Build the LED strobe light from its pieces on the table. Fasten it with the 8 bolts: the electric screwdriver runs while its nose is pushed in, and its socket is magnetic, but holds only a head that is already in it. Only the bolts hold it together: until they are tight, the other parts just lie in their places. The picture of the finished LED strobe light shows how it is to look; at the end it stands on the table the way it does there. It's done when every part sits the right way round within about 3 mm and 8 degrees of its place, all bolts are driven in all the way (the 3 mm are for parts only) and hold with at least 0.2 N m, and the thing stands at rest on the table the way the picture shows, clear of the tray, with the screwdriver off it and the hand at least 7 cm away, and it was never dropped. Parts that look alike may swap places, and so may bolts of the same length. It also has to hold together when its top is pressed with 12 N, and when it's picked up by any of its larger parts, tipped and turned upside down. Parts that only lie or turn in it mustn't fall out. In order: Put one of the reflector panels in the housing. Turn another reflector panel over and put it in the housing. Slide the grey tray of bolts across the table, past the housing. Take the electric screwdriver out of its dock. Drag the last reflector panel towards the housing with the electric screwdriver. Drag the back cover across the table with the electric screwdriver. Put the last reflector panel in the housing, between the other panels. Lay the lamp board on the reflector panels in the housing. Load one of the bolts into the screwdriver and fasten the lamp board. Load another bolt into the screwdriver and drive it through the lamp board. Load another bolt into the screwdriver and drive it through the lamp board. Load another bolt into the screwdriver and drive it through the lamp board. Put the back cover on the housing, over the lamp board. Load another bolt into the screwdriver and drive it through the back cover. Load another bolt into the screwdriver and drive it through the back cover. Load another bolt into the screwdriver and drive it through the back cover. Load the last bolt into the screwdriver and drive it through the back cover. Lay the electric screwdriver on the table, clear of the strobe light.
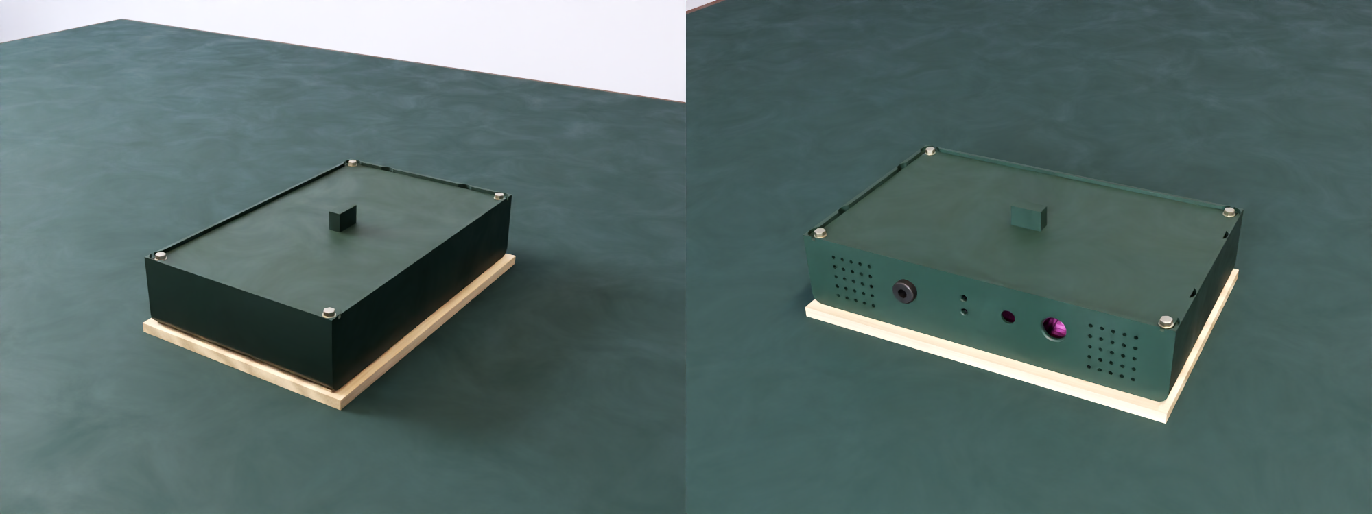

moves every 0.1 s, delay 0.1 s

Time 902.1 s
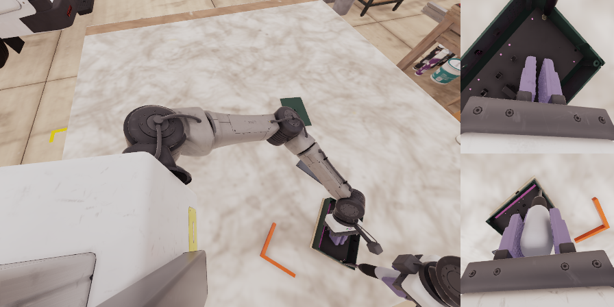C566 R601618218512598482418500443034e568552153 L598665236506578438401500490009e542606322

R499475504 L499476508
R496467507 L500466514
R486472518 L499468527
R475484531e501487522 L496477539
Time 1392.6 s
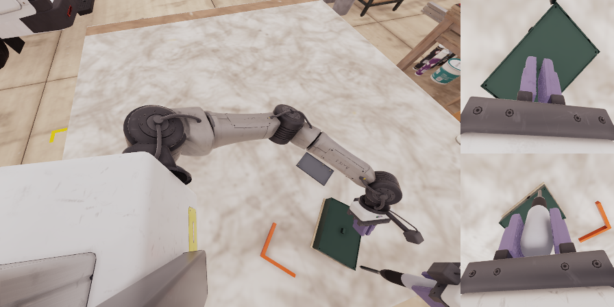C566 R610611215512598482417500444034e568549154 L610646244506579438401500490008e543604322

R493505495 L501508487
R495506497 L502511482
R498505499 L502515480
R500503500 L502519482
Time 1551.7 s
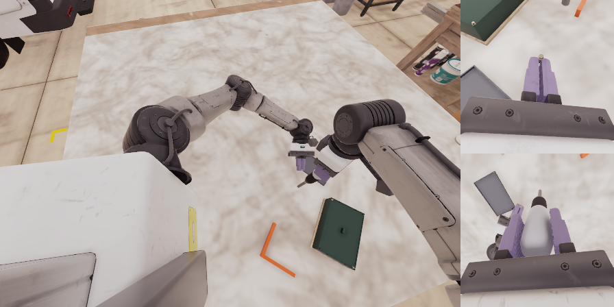C566 R566603281513598482418500443034e560543210 L574657301498530405401512506002e503610362

R500499500 L494501469490490507500e492511499
L499502464495495504500
L502502468
L502501478
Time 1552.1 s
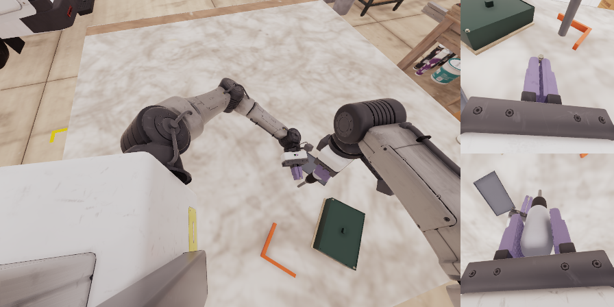C566 R566602281513597482418500443034e560543210 L570656290510515402401499490002e498614363

L501501489
L500500496
hold
hold
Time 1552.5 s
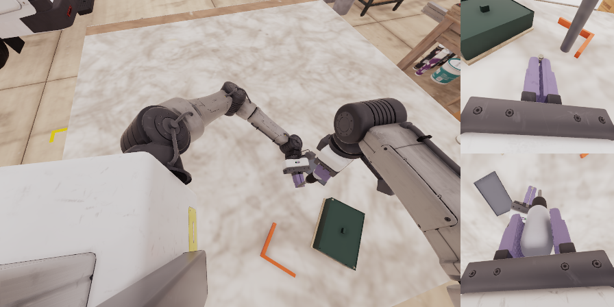C566 R566602281513598482418500443034e560543210 L571657283510515402401499490002e500615361

hold
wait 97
R505500501
R510500501
R513502502
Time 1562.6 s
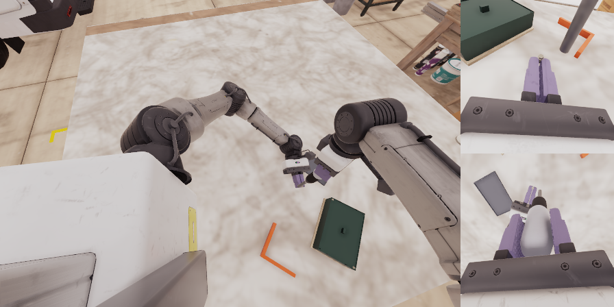C566 R568602281513598482418500443034e560544210 L571657283510515402401499490002e500615361

R514503502
R510504501
R504504500
R500504499
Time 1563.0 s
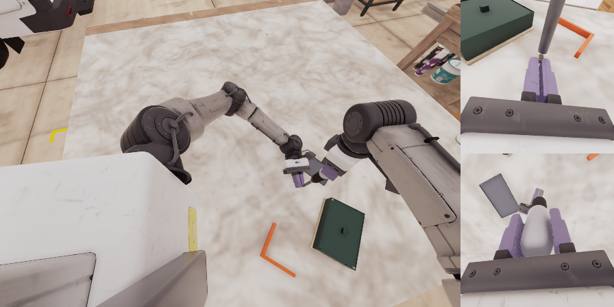C566 R572604282513598482418500443034e560546211 L571657283510515402401499490002e500615361

R499503500
R500502500
R500502500500499500500
R500501500500491500500
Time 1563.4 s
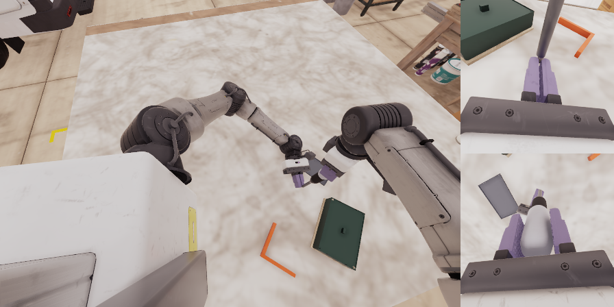C566 R572605282513598482418500443034e560546211 L571657283510515402401499490002e500615361

R501501501500480500500
R501501501500474500500e502499495
R501501501500473500500
R501501501500473500500
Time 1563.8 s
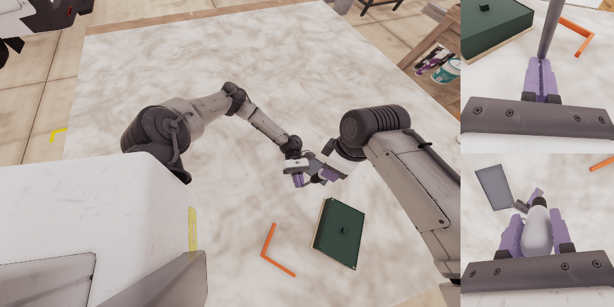C566 R572605282516598486434500425034e561546209 L571657283510515402401499490002e500615361

R501501500500474500500e503500493
R501501501500474500500
R501501501500473500500
R500501501500473500500
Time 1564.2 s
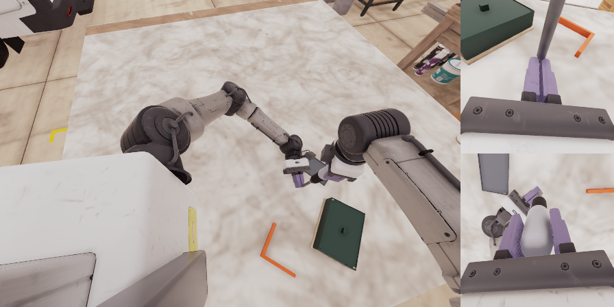C566 R573605283520598494473500404034e563546205 L571657283510515402401499490002e500615361

R500502501500473500500e504501492
R501502501500473500500
R501501501500474500500
R500501501500474500500
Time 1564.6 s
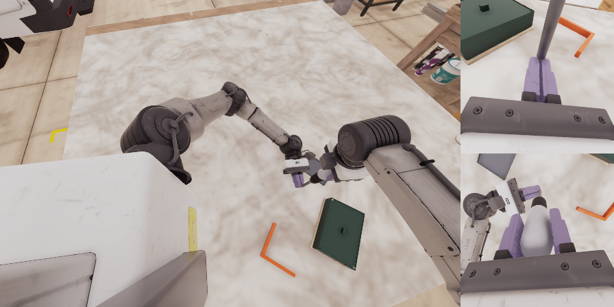C566 R573606283521598502508500400034e564548202 L571658283510515402401499490001e500616360

R500501501500475500500
R500502500500483500500
hold
hold
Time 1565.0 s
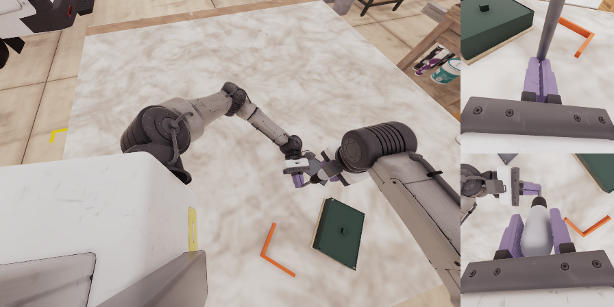C566 R573606284518598509541501409034e565550199 L571657283510515402401499490002e500616360

hold
hold
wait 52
R501500500500509500500e497496504
R501500500500520500500
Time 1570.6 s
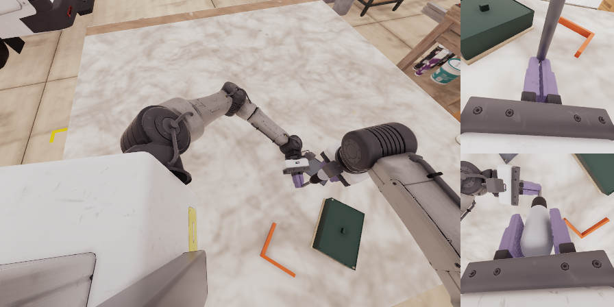C566 R573606284518598509542501409034e566550199 L571657283510515402401499490002e500615360

R500501500499526500500
R499500500500527499500
R500501499500527499500
R500501498500527500500e497496509
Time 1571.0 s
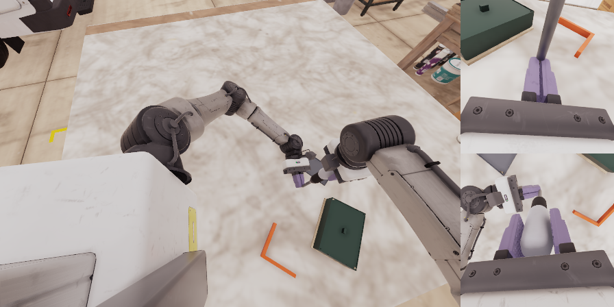C566 R573605283521598502509500400034e564547202 L571656283510515402401499490002e500615361

R500501499500527500500
R500501499500527500500
R500501499500527500500
R500500499500526500500e496499508
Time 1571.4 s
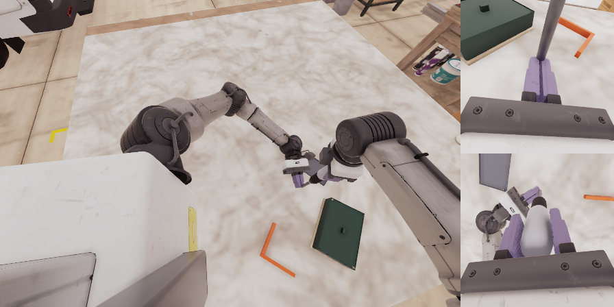C566 R573606282520598493469500405034e562547206 L571658283510515402401499490002e500616360

R500500500500526500500
R500500500500527500500
R500500500500527500500
R500500499500526500500e498499505
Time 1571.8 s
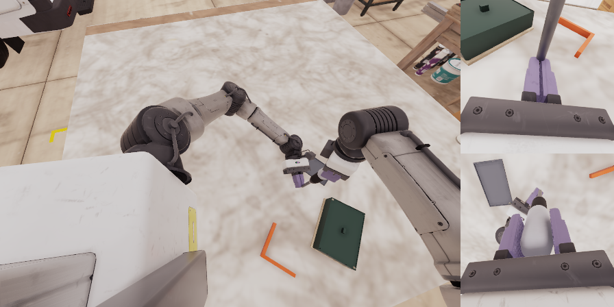C566 R572606282516598486435500424034e561547209 L571657283510515402401499490002e500615361

R499500499500517500500
hold
R500500500500501500500
hold
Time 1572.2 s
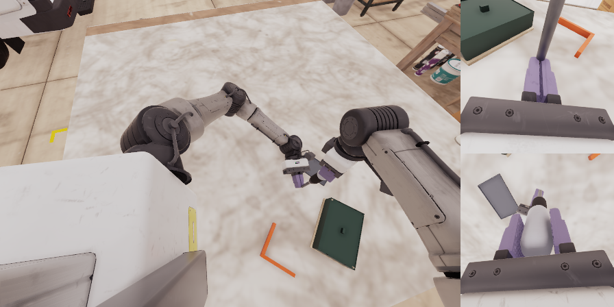C566 R572607282513598482418500443034e560547211 L571658283510515402401499490001e500616360

hold
hold
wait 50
R500500500500499500500
R501501501500490500500
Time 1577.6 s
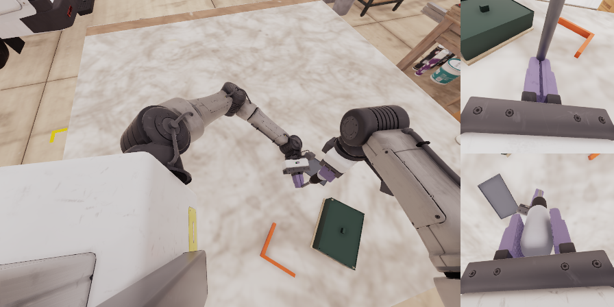C566 R572606282512598482418500443034e560547211 L571657283510515402401499490001e500616360

R501501501500480500500
R501501501500474500500
R500501501500473500500e502498494
R501501500500473500500
